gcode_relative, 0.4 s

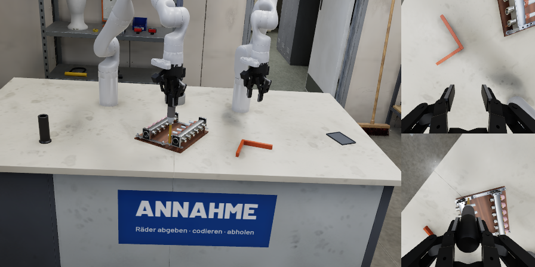R 527 -20 975, 0 0 -100, -71 -70 0, 31. L 390 328 961, 0 0 -100, -77 -64 0, 50. Camera 2093 -18 1566, -90 7 -42, 4 100 7

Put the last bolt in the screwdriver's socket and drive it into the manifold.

T1 G91 G1 X0.0 Y-0.4 Z10.6 A0.0 B0.0 C0.0 S0.6
